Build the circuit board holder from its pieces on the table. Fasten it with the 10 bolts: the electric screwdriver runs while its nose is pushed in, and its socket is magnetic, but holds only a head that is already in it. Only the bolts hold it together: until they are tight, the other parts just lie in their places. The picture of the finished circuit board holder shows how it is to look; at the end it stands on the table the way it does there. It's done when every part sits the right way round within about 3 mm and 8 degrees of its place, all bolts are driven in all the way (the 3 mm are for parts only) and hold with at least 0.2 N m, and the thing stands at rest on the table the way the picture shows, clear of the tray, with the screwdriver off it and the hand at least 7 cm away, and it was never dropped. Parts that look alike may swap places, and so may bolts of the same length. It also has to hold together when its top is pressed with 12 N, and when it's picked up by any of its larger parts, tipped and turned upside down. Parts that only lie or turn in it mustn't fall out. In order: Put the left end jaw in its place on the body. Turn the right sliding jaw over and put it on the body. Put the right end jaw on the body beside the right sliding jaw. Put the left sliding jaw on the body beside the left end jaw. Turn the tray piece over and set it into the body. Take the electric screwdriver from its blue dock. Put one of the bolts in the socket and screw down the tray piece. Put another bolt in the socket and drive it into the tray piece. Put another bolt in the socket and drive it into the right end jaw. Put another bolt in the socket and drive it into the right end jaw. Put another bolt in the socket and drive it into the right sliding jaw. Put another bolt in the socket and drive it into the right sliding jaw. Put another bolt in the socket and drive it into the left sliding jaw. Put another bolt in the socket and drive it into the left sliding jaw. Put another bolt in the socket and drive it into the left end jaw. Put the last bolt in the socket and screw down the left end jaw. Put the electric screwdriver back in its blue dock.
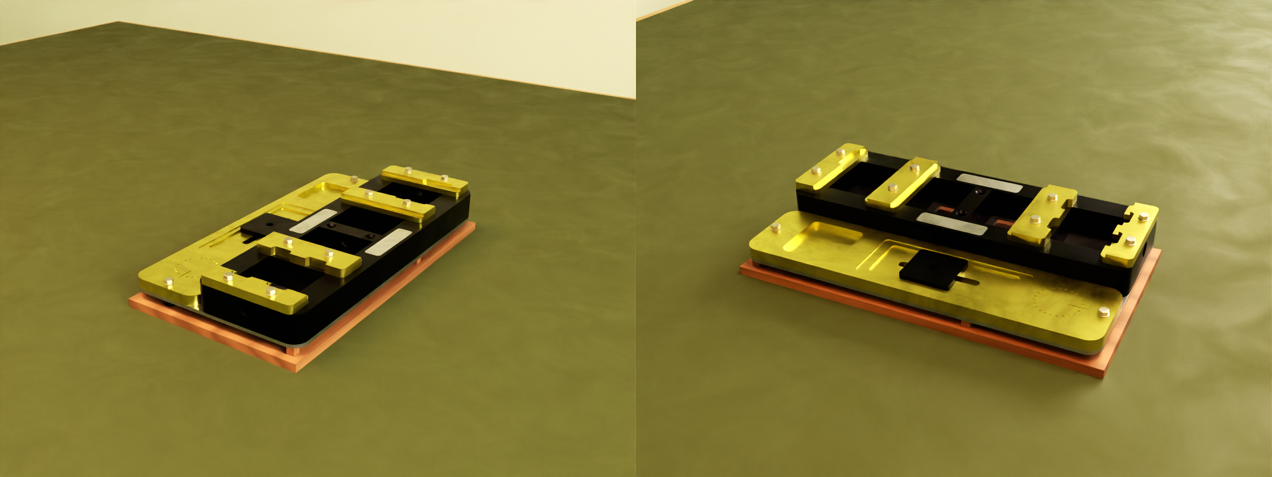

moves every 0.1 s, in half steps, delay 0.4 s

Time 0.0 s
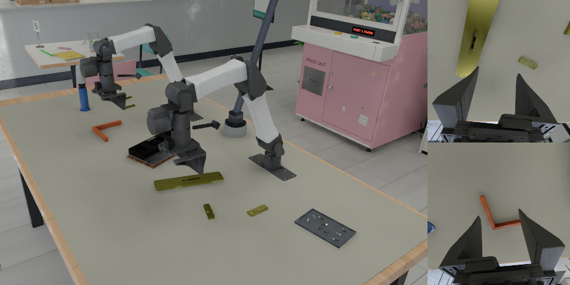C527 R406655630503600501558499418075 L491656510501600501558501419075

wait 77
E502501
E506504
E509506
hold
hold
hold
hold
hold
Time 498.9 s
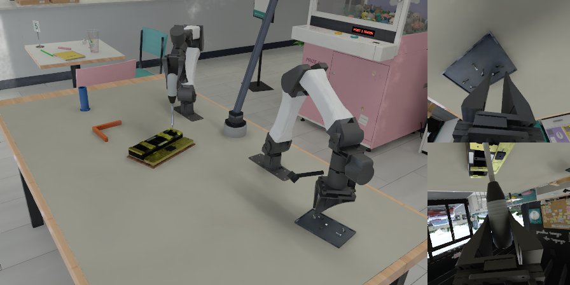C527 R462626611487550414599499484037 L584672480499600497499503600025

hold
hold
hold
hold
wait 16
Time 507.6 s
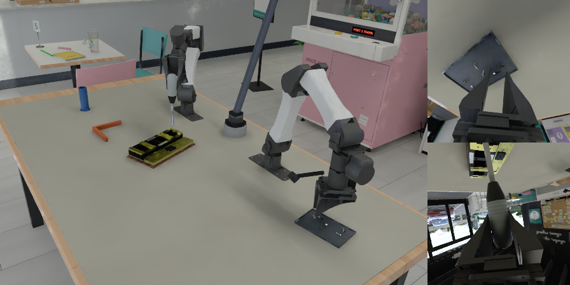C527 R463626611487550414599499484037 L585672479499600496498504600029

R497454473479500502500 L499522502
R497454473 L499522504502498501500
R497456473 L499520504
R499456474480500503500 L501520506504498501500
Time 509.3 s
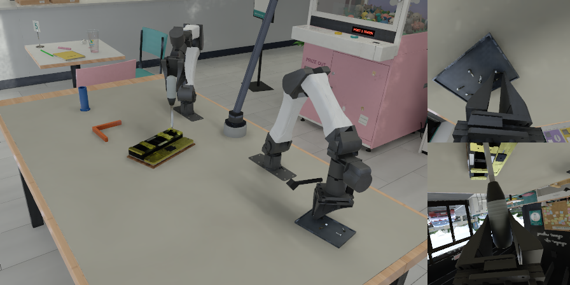C527 R462628609487551415599499484037 L584678480498600497496503600016

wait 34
L501516506
R496472485487498501500 L500500500502498501500
R497478490489498502500 L500480497497498500500
R499482492492500501500 L500472497
R500484493 L499466492494502498500
R500486497494500501500 L503470490492526497500
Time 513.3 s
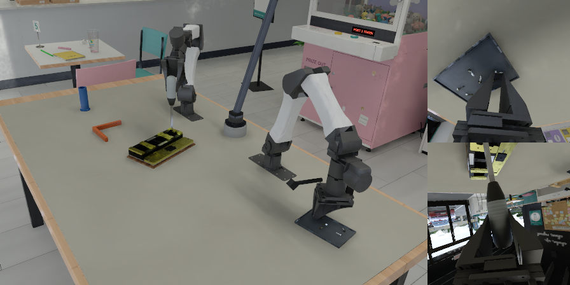C527 R462628609487551415599499484037 L584678480498600497496503600016

R503490502494502501500 L505476489491554496500
R505490503 L503482492493582495500
R505492503 L499492494496598495500
R505492503 L495500497501604496500
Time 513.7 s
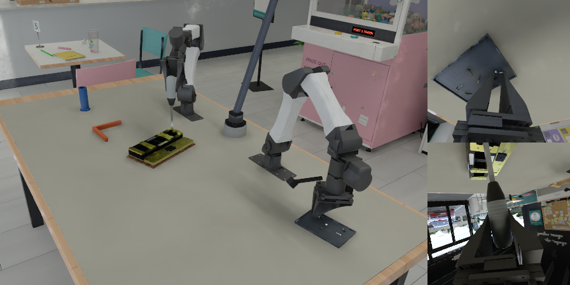C527 R462628609487552415599499484037 L583676480498600498498502600016

R505492503 L497504498501606496500
R502496501498500499500 L498502499501598496500
R500498500500500500500 L500502497500586497500
R500500500 L488508496503558500500
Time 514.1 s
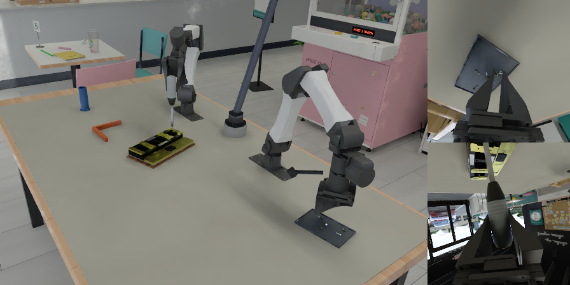C527 R463628610487551415599499484037 L584673479499600494548506587016

L478520497506530502500
L476526495506510502500
L481528496
L488526499
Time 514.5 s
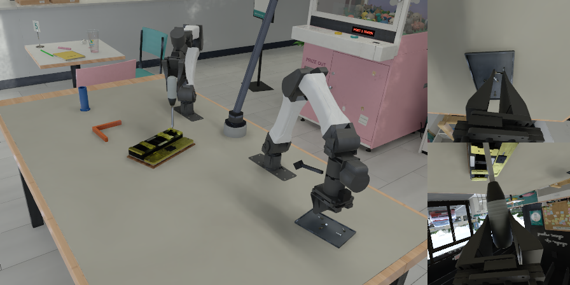C527 R463628610487552416599499484037 L584673479499600494589504545016

L492526504503500502500
hold
L495516504504500501514
L496512502503500502508
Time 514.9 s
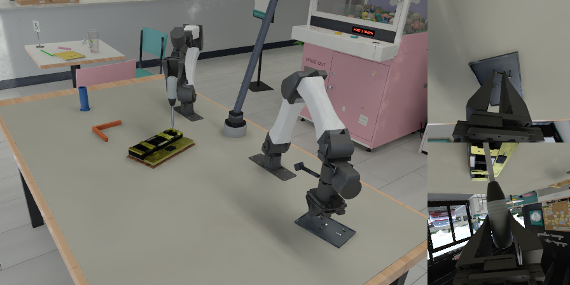C527 R463629610487552416599499484037 L581676478498600496593503538016

hold
L496510502502500501500
hold
hold
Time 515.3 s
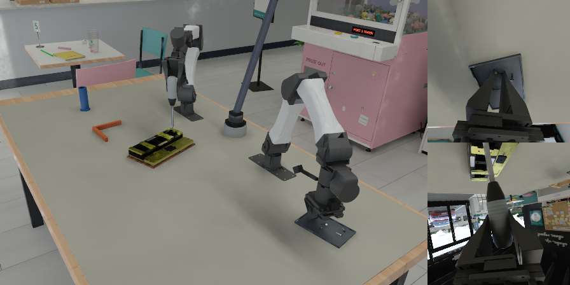C527 R463629610487552416599499484037 L581678478498600497593503538030

L496506502
L496486499500500500500
L497464498496500499500
L496452495
L499448492494496498496
L500460490494476498500
L499474492494450501500
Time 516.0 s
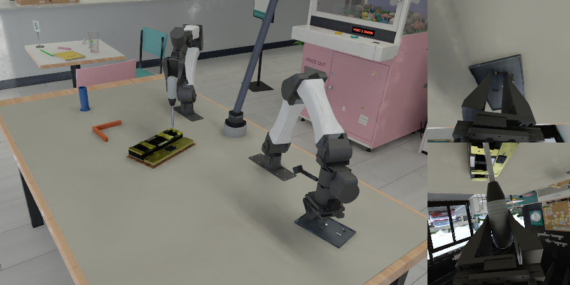C527 R463629610487552416599499484037 L580678479497600498593503538024

L499484494498426503496
L501488498500412503500
L503490502502404504497
L501492506502400504500
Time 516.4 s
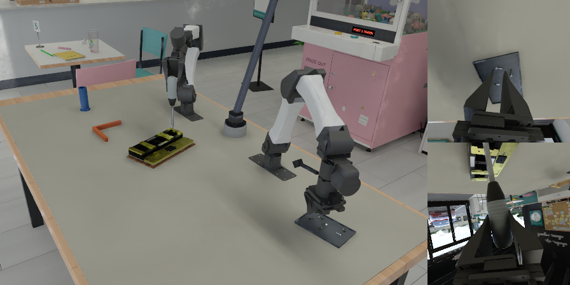C527 R463629610487552416599499484037 L580672479498600497589504546020

L501494506501400506500
L500496503499402504500
L502496501500410503500
L503498500500420503500
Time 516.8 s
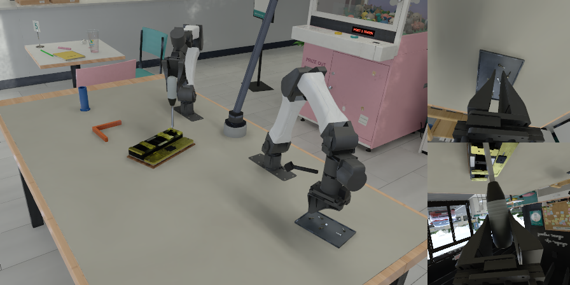C527 R463629610487552416599499484037 L580671477498600496551505586013

L510500503500438500500
L521504505498456499500
L524502505498468496500
L520500502498476496500
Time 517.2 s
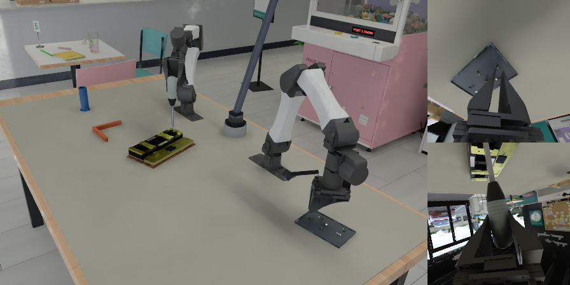C527 R463629610487552416599499484037 L580671478498600496492503600013

L514496500
L509496501498492499500
hold
hold
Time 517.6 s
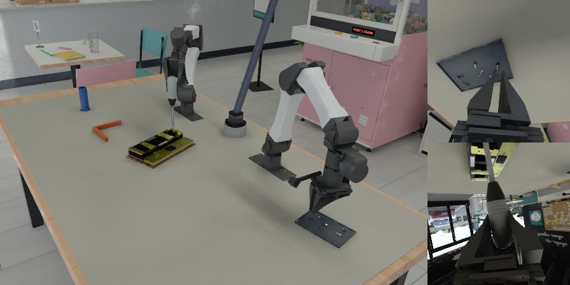C527 R463629610487552416599499484037 L583672479499600496465503594013

hold
hold
hold
hold
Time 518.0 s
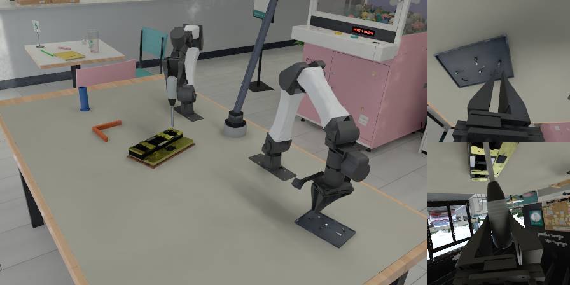C527 R463629610487552416599499484037 L584672479499600496462503592013

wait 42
L503496500
hold
hold
hold
hold
hold
hold
hold
hold
hold
hold
hold
hold
hold
hold
hold
hold
hold
hold
hold
hold
hold
hold
hold
hold
hold
hold
hold
hold
hold
hold
hold
hold
hold
hold
hold
hold
hold
hold
hold
hold
hold
R498494499496500499500 L500500500
R495484497487500501500 L494514498502500501500
R493482495482498502500 L491524499503500502500
R496492499487498501500 L492530497
R498508506500500500500 L491530499
R503540517516500499500 L493528500
R505570535531500495500 L494526501
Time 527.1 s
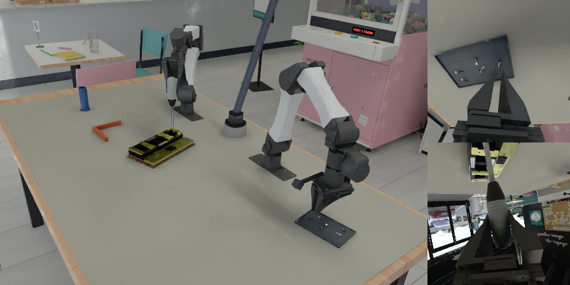C527 R462630610487551415599498484037 L583673478499600496462503592013

R509600556545500492500 L496524502
R513616568553500491500 L498522503
R512614572 L497520505503500502500
R512612572 L495518507504500501500
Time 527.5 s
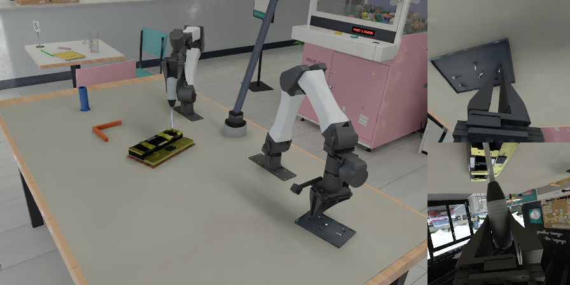C527 R462630611487551415599498484037 L583676478499600497462503592013

hold
L495518507506500502497
R512610572
L495518507506500502497
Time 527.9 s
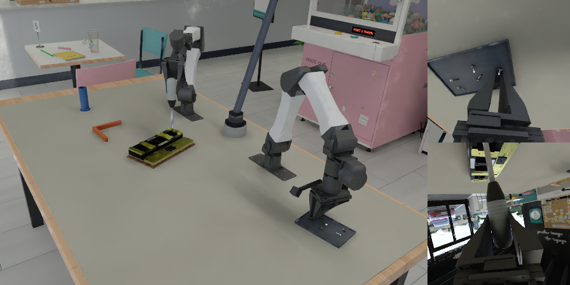C527 R462632611487551415599498484037 L583678478499600497462502592013

hold
L495518507504500501497
hold
hold
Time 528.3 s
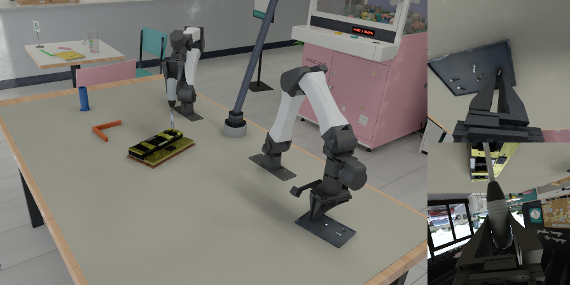C527 R462632611487551415599498484037 L583678478499600497462502592004

hold
R512612570
L495518507506500502506
hold
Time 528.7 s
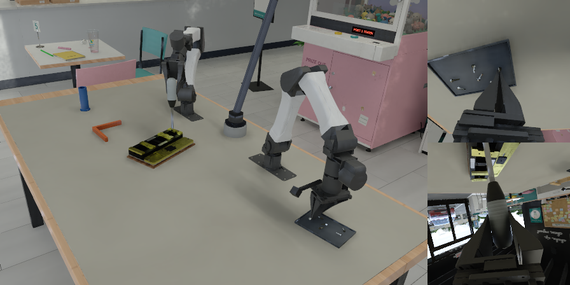C527 R462632611487551415599498484037 L583678478499600497462503592001

hold
R512612570
hold
R513612571
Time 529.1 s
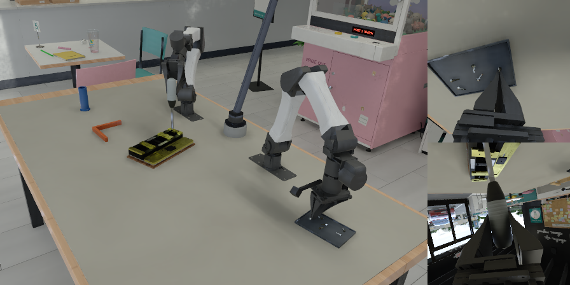C527 R462632611487551415599498484037 L583678478499600497462502592002

hold
hold
hold
hold
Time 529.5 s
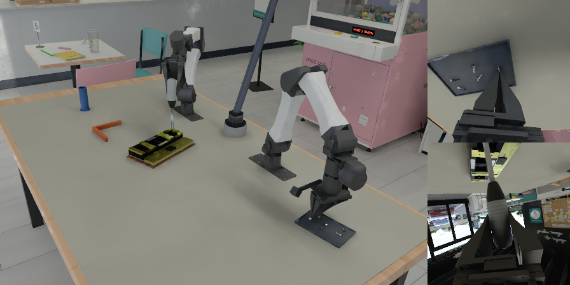C527 R462632611487551415599498484037 L583678478499600497462502592002

hold
hold
hold
hold
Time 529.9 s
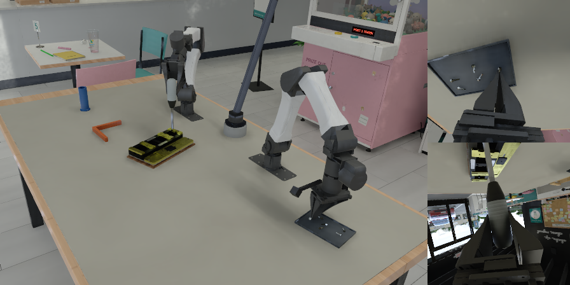C527 R462633611487551415599498484037 L583678478499600497462502592002

R512612570
hold
hold
hold
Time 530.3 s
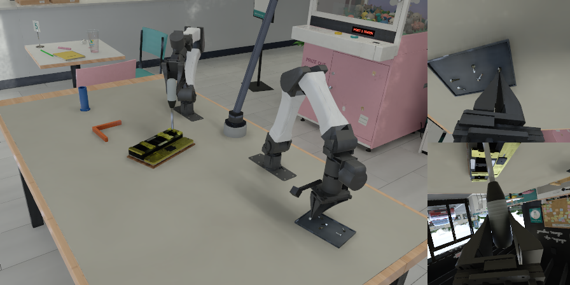C527 R462633611487551415599498484037 L583678478499600497462502592002

hold
R512612570
R513612571
hold
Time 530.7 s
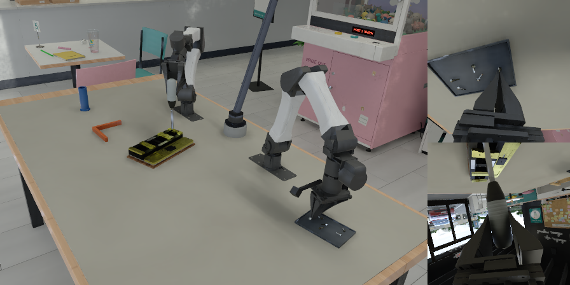C527 R462633611487551415599498484037 L583678478499600497462502592002

hold
hold
R513612571
hold
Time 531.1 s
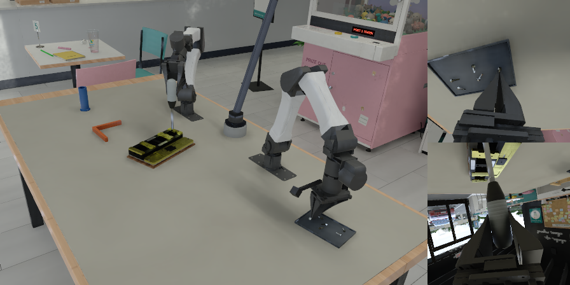C527 R462633611487551415599498484037 L583678478499600497462502592002

hold
hold
hold
hold
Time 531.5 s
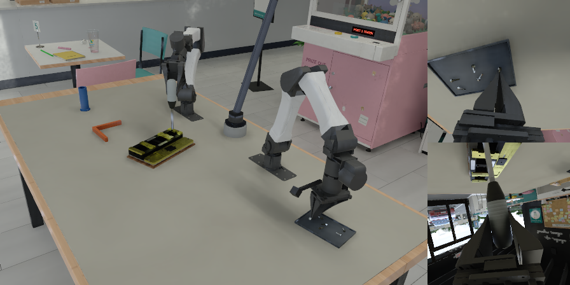C527 R462633611487551415599498484037 L583678478499600497462502592002

hold
hold
hold
hold
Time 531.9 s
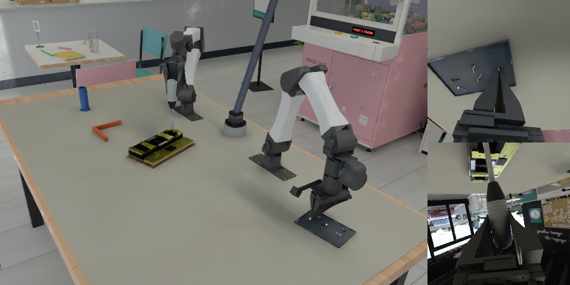C527 R462633611487551415599498484037 L583678478499600497462502592002

R512612572
hold
hold
hold
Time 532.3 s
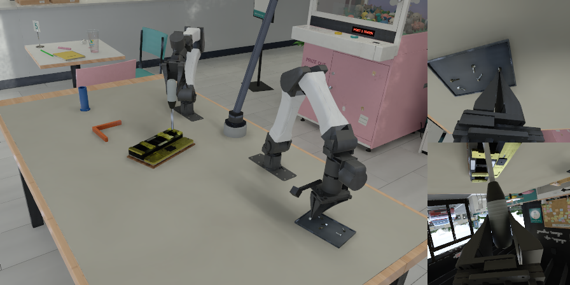C527 R462633611488551415599499485037 L583678478499600497462502592002

R512610572554502489500
hold
hold
hold
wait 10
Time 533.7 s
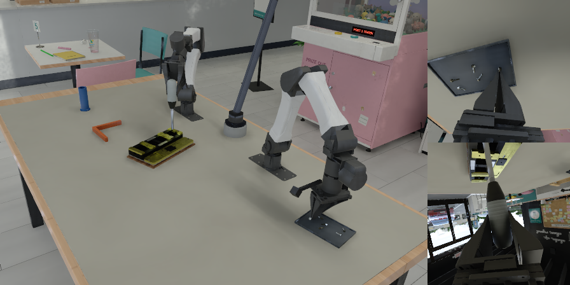C527 R462633611487551415599499485037 L583678478499600497462502592002

hold
hold
hold
hold
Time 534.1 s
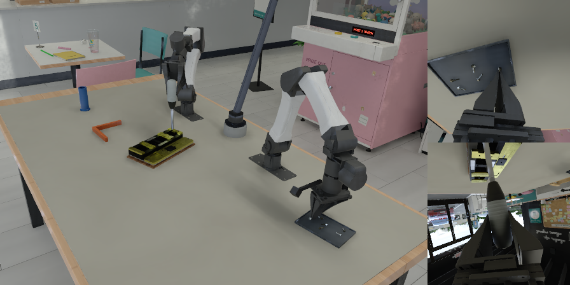C527 R462633611487551415599499485037 L583678478499600497462502592002

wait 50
R512604570551502490500 L495514507
R508582555540502492500 L497502505503500502500
R505560538529502494500 L496488502502500501500
R504536522518500496500 L495474497500500500500
R499512509507500497500 L496462492496500499500
R498488499497500500500 L488454489494504501500
R496466488489500502500 L480454493493508503500
R495444477479500505500 L473456496494510505500
R495428469472500505500 L466462503495514507500
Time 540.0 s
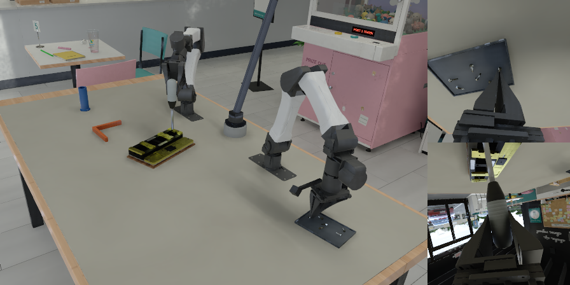C527 R462632611487549414599498485037 L582676478498600498462501593002

R494422471475500504500 L446470518499522512500
R494416474478500504500 L423478529502530518500
R493396475477500505500 L411482535501534523500
R498376472471498506500 L409486541503536524500
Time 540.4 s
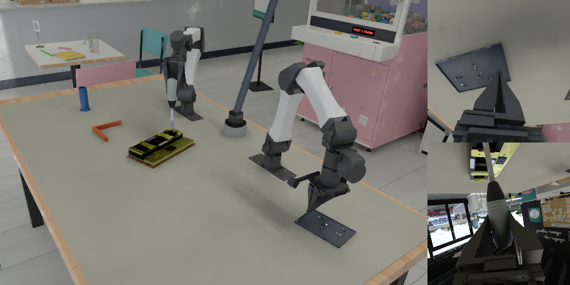C527 R462631611488548413599498485037 L578670479495600497467501594002

R513364448460494508500 L407486544503536524500
R530370423453490511500 L406484546503536524500
R552390407450486511500 L409480553501536526500
R567404405448484507500 L415476557501536526500
